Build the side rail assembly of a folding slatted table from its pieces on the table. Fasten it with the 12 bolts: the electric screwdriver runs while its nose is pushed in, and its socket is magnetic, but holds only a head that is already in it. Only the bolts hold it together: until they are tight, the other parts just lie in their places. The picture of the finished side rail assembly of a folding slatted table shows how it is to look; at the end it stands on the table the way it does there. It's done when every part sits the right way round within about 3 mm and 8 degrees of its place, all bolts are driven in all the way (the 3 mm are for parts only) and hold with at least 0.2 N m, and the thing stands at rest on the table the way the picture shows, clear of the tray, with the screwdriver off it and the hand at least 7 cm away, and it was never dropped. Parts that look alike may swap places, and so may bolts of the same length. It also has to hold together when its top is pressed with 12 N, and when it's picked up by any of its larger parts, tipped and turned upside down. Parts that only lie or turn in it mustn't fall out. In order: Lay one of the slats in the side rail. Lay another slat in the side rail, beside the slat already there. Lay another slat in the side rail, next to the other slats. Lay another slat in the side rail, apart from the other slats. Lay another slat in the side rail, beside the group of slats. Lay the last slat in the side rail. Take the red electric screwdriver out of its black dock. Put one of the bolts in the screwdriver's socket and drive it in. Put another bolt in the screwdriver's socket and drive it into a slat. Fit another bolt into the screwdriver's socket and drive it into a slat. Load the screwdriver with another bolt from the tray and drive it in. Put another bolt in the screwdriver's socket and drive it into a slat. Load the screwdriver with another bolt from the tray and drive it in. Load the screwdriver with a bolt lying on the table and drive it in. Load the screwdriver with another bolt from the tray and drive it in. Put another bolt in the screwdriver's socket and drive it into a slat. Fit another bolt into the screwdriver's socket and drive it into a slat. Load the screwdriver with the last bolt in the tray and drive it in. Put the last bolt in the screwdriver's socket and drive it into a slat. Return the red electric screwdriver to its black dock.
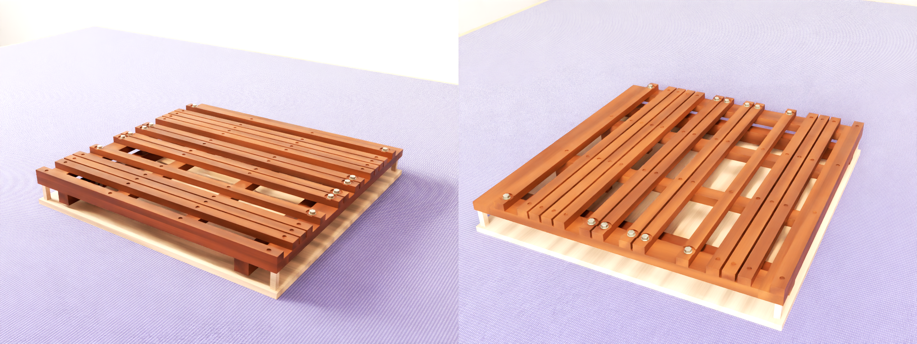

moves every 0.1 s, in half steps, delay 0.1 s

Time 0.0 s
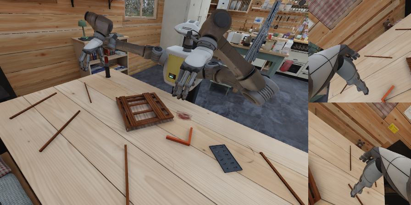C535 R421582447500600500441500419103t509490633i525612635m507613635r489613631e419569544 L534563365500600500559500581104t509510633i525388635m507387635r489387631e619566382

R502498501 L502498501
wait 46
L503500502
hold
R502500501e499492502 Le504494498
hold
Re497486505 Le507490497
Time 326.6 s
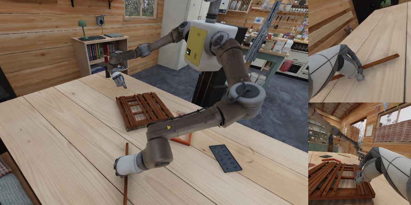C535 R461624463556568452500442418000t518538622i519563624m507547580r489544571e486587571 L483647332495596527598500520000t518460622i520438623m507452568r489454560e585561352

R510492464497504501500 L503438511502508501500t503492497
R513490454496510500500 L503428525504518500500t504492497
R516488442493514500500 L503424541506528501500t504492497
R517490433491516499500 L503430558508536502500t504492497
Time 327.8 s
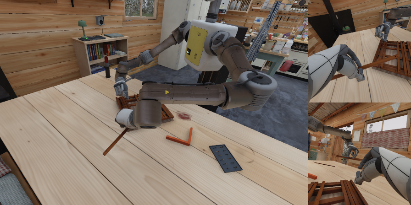C535 R470619420539556427477429433000t518538622i519563624m507547580r489544571e493597550 L484611368514591540589507455000t518460622i520439623m507452568r489454560e583551350

R516490446493514500500 L503448576511536502500t504492497
R512492456495510501500 L504452568509532501500t504492497
R509492466496508500500 L502458555507522500500t504492497
R509492473 L501466540504510500500t504492497
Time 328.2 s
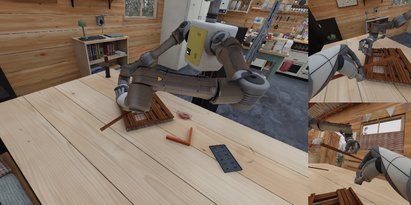C535 R472617410534553422472427438000t518538622i519563624m507547580r489544571e495598543 L485602382521589541577510437000t518460622i520439623m507452568r489454560e578551351

R506494485 L502478524t504492497
L502490513t504492497
Lt504492497
R501498503 Lt504492497
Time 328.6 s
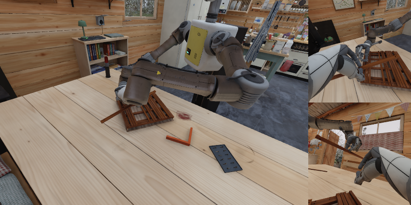C535 R473617407533552422471426439000t518538622i519563624m507547580r489544571e496598541 L484599385522588541576511436000t518460622i520439623m507452568r489454560e578551351

Lt504492497
L503498502t504492497
Lt504492497
Lt504492497
Lt504492497
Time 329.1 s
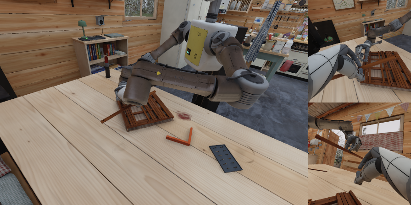C535 R473617407533552421471426439000t518538622i519563624m507547580r489544571e496598541 L485599385522588542576511436000t518460622i520439623m507452568r489454560e578551351

Lt505492497
Lt505492497
Lt505492497
Lt505492497
Lt505492497
Lt505492497
Lt505492497i500508496
Lt505492497
Lt505492497
Lt505491496
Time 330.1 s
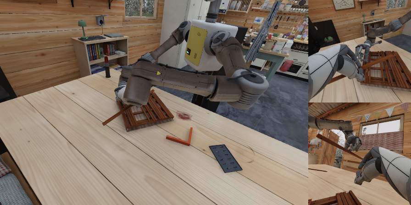C535 R473617407533552421471426439000t518538622i519563624m507547580r489544571e496598541 L485599385522588542576511436000t518460622i519439623m507452568r489454560e578551351

Lt505491496
Lt505491496
Lt505491497
Lt505491497
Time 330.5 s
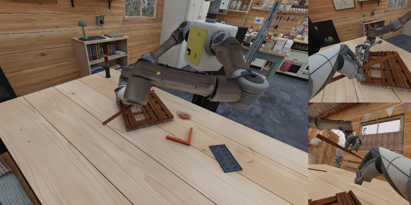C535 R473617407533552421471426439000t518538622i519563624m507547580r489544571e496598541 L485599385522588542576511436000t518460622i519439623m507452568r489454560e578551351

Lt505491496
Lt505491496
Lt505491496
Lt505491496
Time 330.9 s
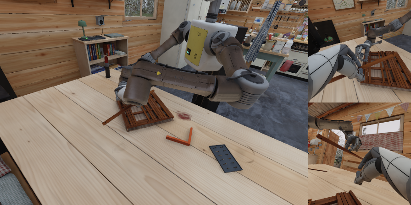C535 R473617407533552421471426439000t518538622i519563624m507547580r489544571e496598541 L485599385522588542576511436000t518460622i519439623m507452568r489454560e578551351

Lt505491496
Lt505491496
Lt505491497
Lt505491497
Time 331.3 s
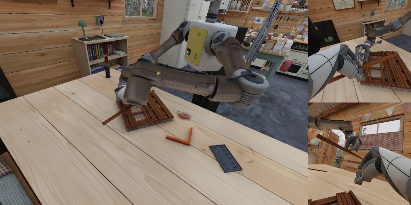C535 R473617407533552421471426439000t518538622i519563624m507547580r489544571e496598541 L485599385522588542576511436000t518460622i519438623m507452568r489454560e578551351

Lt505491496
Lt505491496
Lt505491496
Lt505491496
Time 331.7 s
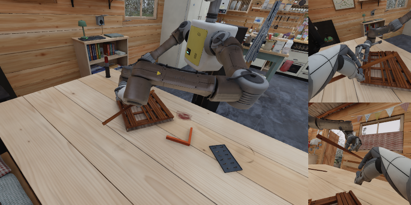C535 R473617407533552421471426439000t518538622i519563624m507547580r489544571e496598541 L485599385522588542576511436000t518460622i519438623m507452568r489454560e578551351

Lt505491496
Lt505491496
Lt505491496
Lt505491497
Lt505491497
Lt505491496
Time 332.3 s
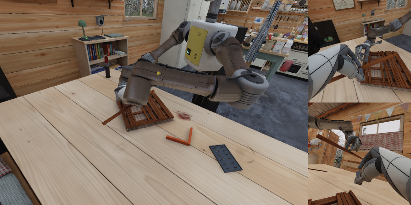C535 R473617407533552421471426439000t518538622i519563624m507547580r489544571e496598541 L485599385522588542576511436000t518460622i519439623m507452568r489454560e578551351

Lt505491496
Lt505491496
Lt505491496
Lt505491496
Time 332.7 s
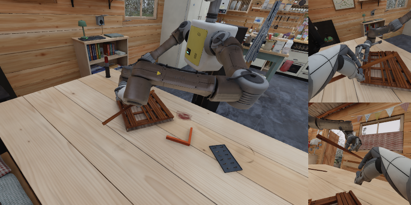C535 R473617407533552421471426439000t518538622i519563624m507547580r489544571e496598541 L485599385522588542576511436000t518460622i519438623m507452568r489454560e578551351

Lt505491496
Lt505491496
Lt505491496
Lt505491497
Lt504491497
Lt504491496
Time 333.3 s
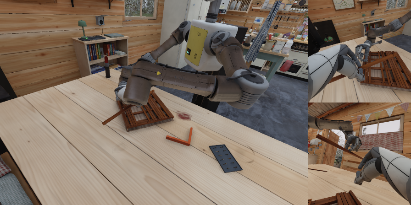C535 R473617407533552421471426439000t518538622i519563624m507547580r489544571e496598541 L485599385522588542576511436000t518460622i519439623m507452568r489454560e578551351

Lt505491496
Lt505491496
Lt504491496
Lt504491496
Lt504491496
Lt504491496
Lt504491496
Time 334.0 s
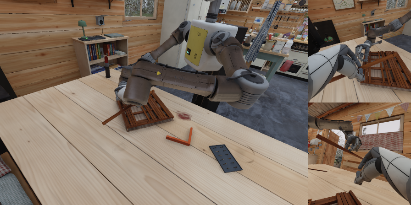C535 R473617407533552421471426439000t518538622i519563624m507547580r489544571e496598541 L485599385522588542576511436000t518460622i519438623m507452568r489454560e578551351

Lt504491497
R498500515501500503500 L502504515498498499500t504491497e495498501
R489502533503500507500 L503516534499494497500t504491496
R484498551508500514500e471476545 L502524550497486493500t504491496
R480492560515498521500 L503528558493474489500t504491496
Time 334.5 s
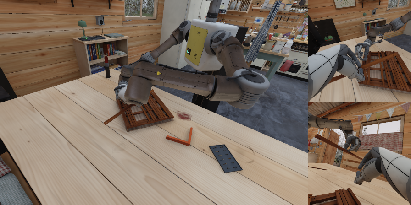C535 R471617412531555422473427438000t518538622i519563624m507547580r489544571e495598544 L485602389522588542578510438000t518460622i519439623m507452568r489454560e578550351

R478486564520498528500 L504526560492466486500t504491496
R481482563522498529500 L504524560492466486500t504491496
R482484561522500529500 L504524560493466484500t504491496
R483486560524500530500 L504522560493464484500t504491497
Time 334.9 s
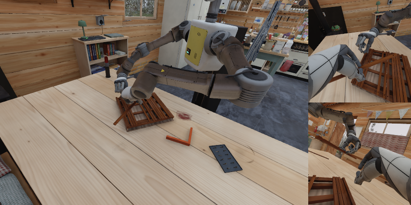C535 R465615426517572433490433426000t518538622i519563624m507547580r489544571e480576561 L485609403523588542592495460000t518460622i519439623m507452568r489454560e581548350

R485488561524500530500 L505524561492464486500t504491497
R484488562523502532500 L504522563492464486500t504491496
R484494565523504532500e476324474 L504522563492464486500t504491496
R484500565523506532500 L504522560491464483500t504491496
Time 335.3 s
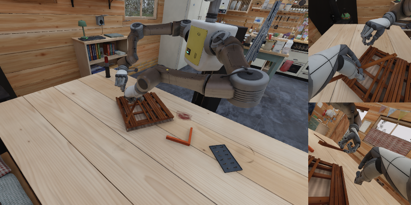C535 R460614440497583444503445417001t518538622i519563624m507547580r489544571e470538561 L485614415522587543597482486000t518460622i519439623m507452568r489454560e578550351

R486506566521508531500 L504524563491464483500t504492496
R486512566521508531500 L503526565492464486500t504492497
R488516563521508531500 L502524562492464486500t504492497
R494524561520510533500 L504526560490466485500t504492497
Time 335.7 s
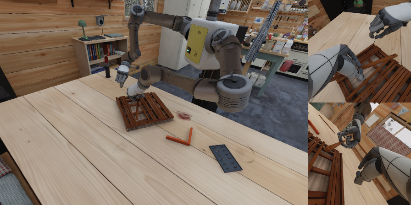C535 R456616452477586455508456411001t518538622i519563624m507547580r489544571e471519556 L486619427521587544596472509000t518460622i519439623m507452568r489454560e573557354

R495530562519510535500 L504532556491466483500t504491497e445554530
R498536562517510534500 L501536552491466483500t504491497
R499538560514510532500 L500546542492470486500t504492497
R500536558510508529500 L500552531493476489500t504492496
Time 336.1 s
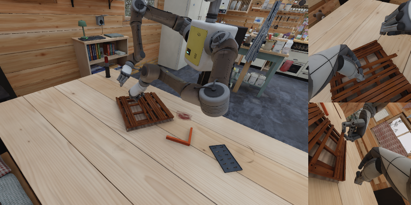C535 R453622466453582467510468406001t518538622i519563624m507547580r489544571e473510547 L486626438520587545586462534000t518460622i519439623m507452568r489454560e563569360

R502530548507506520500 L505550519495484492500t504492496
R503518530504504509500 L504534509t504492496
R503508518502502504500 L502520504t504492497
R503504514 L502512501t504492497
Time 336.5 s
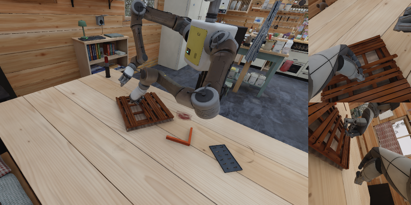C535 R452627475442577472510473404001t518538622i519563624m507547580r489544571e473512546 L486636441520587545580459543000t518460622i519439623m507452568r489454560e560577365

R501502510 L502506501t504492497
R500500507 L502504501t504492497
R501498505 L501502503t504492497
R502498504 L501502503t504492497
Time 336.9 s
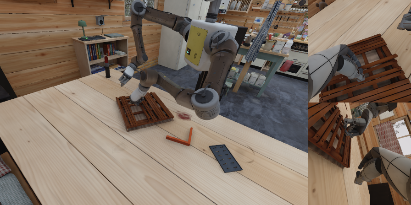C535 R451627476442577472510473404001t518538622i519563624m507547580r489544571e473513547 L486637441520587544580459543000t518460622i519439623m507452568r489454560e560578366

Lt504492497
Lt504492497
L502498501t504492497
Lt504492497
Lt504492497
Lt504492497
Lt504492497
Lt504492497
Lt504492497
Lt504492497
Lt504492497
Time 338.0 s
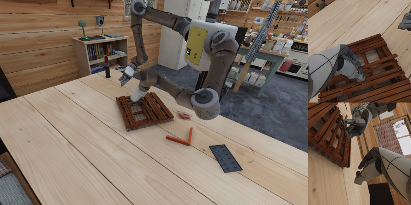C535 R452627477442577472510473404001t518538622i519563624m507547580r489544571e473513547 L486638441520587544581459543000t518460622i519439623m507452568r489454560e560578366

Lt504492497
Lt504492497
Lt504492497
Lt504492497
Lt504492497
Lt504492497
Lt504492497
Lt504492497
Lt504492497
Lt504492497
Lt504492497
Lt504492497
Lt504492497
Lt504492497
Lt504492497
Lt504492497
Lt504492497
Lt504492497
Lt504492497
Lt504492497
Lt504492497
Lt504492497
Lt504492497
Lt504492497
Lt504492497
Lt504492497
Lt504492497
Lt504492497
Lt504492497
Lt504492497
Lt504492497
Lt504492497
Lt504492497
Lt504492497
Lt504492497
Lt504492497
Lt504492497
Lt504492497
Lt504492497
Lt504492497
Lt503492497
Lt503492497
Lt503491497
Lt503491497
Lt503492496
Lt503492496
Lt503492496
